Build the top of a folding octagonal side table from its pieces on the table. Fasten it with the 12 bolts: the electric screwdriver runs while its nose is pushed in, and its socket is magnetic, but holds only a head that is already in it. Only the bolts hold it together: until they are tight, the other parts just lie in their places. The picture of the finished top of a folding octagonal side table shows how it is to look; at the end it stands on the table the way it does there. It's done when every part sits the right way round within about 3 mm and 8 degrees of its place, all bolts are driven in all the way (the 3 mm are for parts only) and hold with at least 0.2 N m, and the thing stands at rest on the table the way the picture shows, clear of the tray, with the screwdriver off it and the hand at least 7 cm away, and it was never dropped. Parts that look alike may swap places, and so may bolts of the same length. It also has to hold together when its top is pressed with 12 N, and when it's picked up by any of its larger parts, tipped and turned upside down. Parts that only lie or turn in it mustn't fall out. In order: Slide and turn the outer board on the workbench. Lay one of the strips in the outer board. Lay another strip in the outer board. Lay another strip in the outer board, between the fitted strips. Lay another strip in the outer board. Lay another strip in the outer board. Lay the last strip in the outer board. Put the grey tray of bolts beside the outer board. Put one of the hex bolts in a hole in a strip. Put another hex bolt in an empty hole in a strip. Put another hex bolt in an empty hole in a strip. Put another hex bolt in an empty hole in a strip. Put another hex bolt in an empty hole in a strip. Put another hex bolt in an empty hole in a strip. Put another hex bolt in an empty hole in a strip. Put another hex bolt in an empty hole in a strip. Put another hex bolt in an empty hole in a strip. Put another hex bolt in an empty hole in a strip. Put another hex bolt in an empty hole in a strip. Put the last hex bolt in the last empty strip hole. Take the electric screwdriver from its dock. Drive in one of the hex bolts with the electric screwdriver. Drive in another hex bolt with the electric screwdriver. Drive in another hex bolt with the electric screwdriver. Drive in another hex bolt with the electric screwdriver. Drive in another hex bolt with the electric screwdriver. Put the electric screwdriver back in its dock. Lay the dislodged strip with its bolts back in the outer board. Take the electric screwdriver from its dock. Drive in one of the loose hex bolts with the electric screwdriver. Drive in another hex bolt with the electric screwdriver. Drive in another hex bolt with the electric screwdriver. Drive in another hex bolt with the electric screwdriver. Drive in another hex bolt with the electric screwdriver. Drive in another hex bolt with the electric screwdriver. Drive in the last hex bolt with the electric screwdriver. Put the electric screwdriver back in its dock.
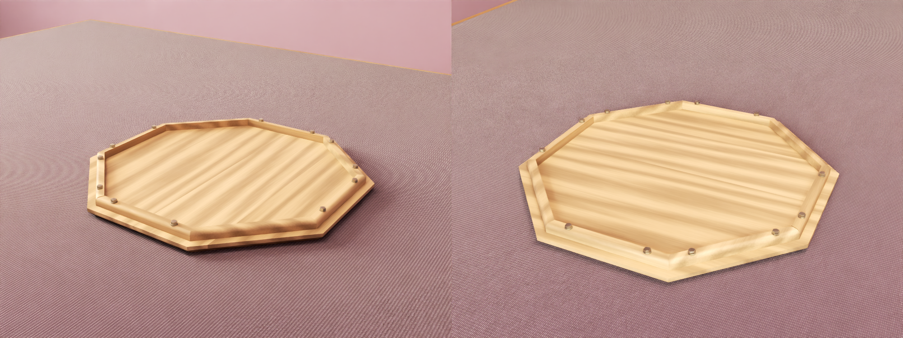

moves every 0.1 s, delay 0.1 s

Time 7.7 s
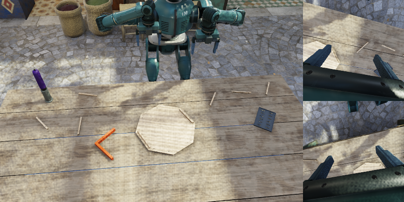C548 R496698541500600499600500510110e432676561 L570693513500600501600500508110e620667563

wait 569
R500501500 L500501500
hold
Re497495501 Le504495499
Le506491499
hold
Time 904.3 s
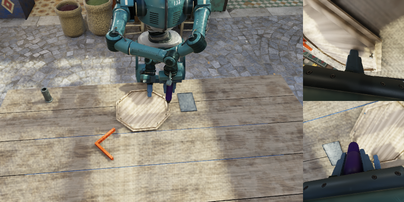C548 R524722467501600500400501490033e455665500 L497760494497576435590530531000e560677514

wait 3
R499502500
R499496500
R499488499
R499479497
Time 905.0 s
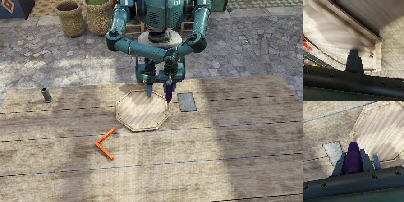C548 R524721467501600499400501490033e455664500 L497760494497576435590530531000e560677514

R497476488
R495484478
R494492477
R496495483
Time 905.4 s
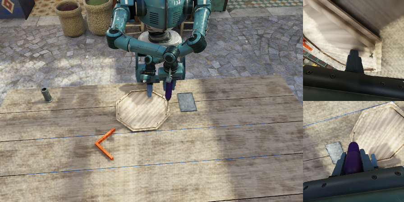C548 R522713460501600500400501491033e457661500 L497760494497576435590530531000e560677514

R498497491
hold
hold
hold
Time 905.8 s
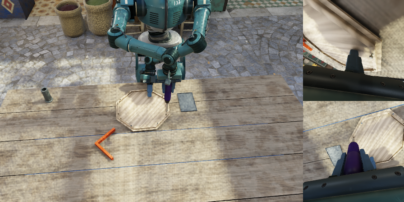C548 R521713458501600500400501490033e458660500 L497760494497576435590530531000e560677514

hold
hold
hold
hold
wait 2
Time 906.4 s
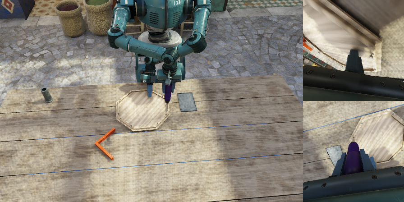C548 R521713458501600500400501490033e458660500 L497760494497576435590530531000e560677514

hold
hold
hold
hold
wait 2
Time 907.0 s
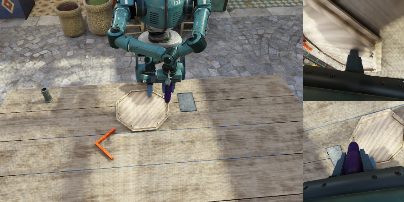C548 R521713458501600500400501491033e458660500 L497760494497576435590530531000e560677514

hold
hold
hold
hold
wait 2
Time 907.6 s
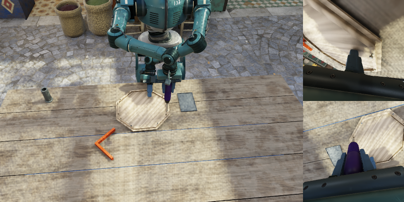C548 R521713458501600500400501490033e458660500 L497760494497576435590530531000e560677514

hold
hold
hold
hold
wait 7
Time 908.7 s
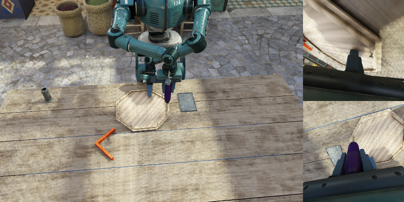C548 R521713458501600500400501490033e458660500 L497760494497576435590530531000e560677514

hold
hold
hold
hold
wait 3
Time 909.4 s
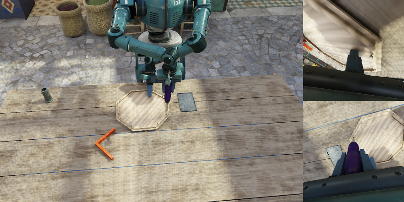C548 R521713458501600500400501490033e458660500 L497760494497576435590530531000e560677514

hold
hold
hold
hold
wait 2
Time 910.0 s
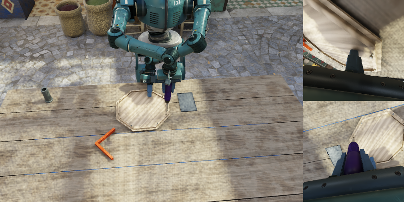C548 R521713458501600500400501490033e458660500 L497760494497576435590530531000e560677514

hold
hold
hold
hold
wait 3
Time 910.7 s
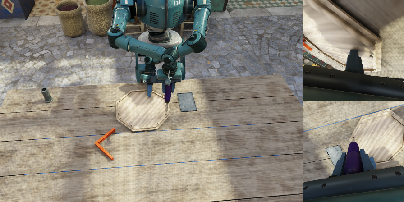C548 R521713458501600500400501490033e458660500 L497760494497576435590530531000e560677514

hold
hold
hold
hold
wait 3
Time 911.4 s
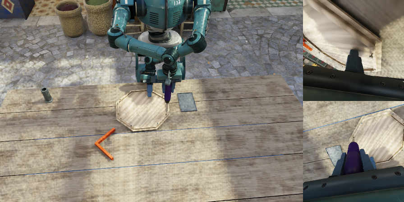C548 R521713458501600500400501490033e458660500 L497760494497576435590530531000e560677514

hold
hold
hold
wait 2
R500502499
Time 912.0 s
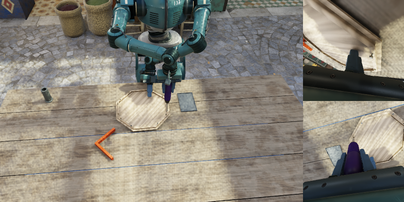C548 R521713458501600500400501490033e458660500 L497760494497576435590530531000e560677514

R500507498
R499512498
R499514499
R499512500
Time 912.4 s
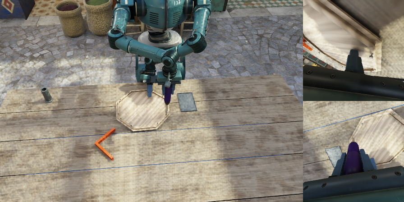C548 R521718458501600500400501490033e458662500 L497760494497576435590530531000e560677514

R500508500
R500506500
R500506500
R499506500
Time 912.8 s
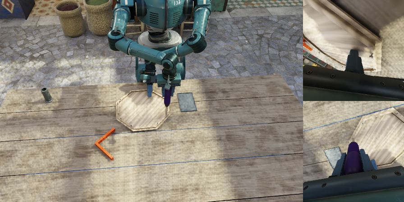C548 R521720458501600500400501490033e458664500 L497760494497576435590530531000e560677514

R499508499
R500508499
hold
hold
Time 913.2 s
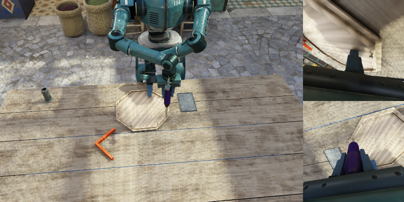C548 R521721458501600500400501490033e458664500 L497760494497576435590530531000e560677514

R499506499
R499507499
hold
hold
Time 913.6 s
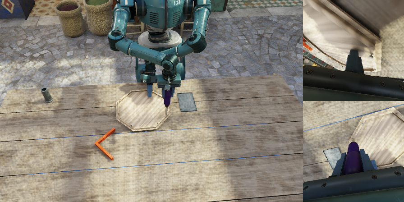C548 R521721458501600500400501490033e458664500 L497760494497576435590530531000e560677514

hold
R500507500
hold
hold
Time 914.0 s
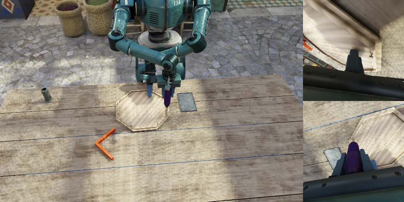C548 R521721458501600500400501491033e458664500 L497760494497576435590530531000e560677514

R499507499
hold
hold
R499507499
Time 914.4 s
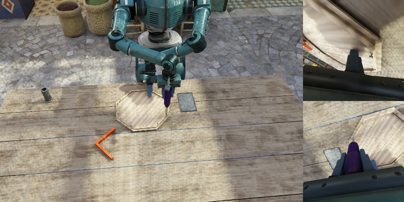C548 R521721458501600500400501490033e458665500 L497760494497576435590530531000e560677514

hold
R499508499
hold
hold
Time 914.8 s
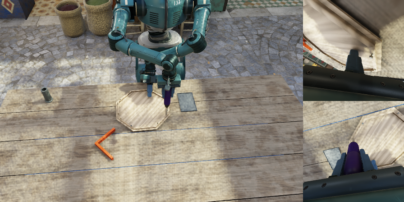C548 R521721458501600500400501490033e458665500 L497760494497576435590530531000e560677514

hold
hold
R500508500
hold
